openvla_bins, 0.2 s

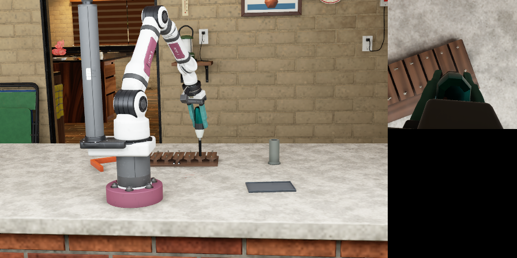R 24 -18 1951, 20 86 47, 87 6 -48, 33. Camera 487, -2 -98 -18

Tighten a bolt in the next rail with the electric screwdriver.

127 129 128 128 128 128 0
